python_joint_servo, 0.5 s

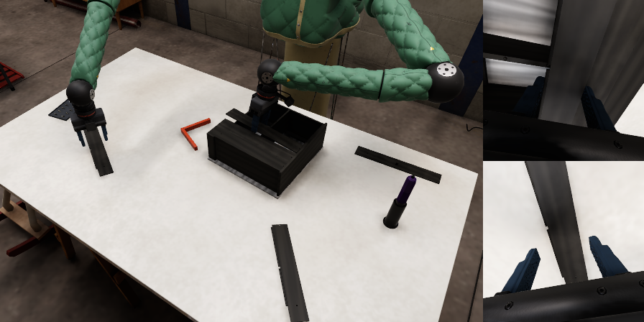R joints 92 38 -121 68 -80 60 149, 953 -398 821, 5 -3 -100, -86 51 -6, 71. L joints 73 49 -90 125 66 -80 -18, 632 134 902, 15 -8 -99, 98 -9 16, 53. Torso joints 717. Base. Camera 1524 628 1758, -59 -38 -71, -54 84 0
right.servo_j([1.601, 0.671, -2.120, 1.190, -1.399, 1.055, 2.596])
right.gripper.move(0.071)
left.servo_j([1.281, 0.854, -1.567, 2.178, 1.153, -1.394, -0.313])
left.gripper.move(0.053)
torso.move(0.717)
base.move(0.000, 0.000, 0.000)

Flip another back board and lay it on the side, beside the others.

left.servo_j([1.280, 0.839, -1.580, 2.171, 1.136, -1.420, -0.299])
left.gripper.move(0.043)
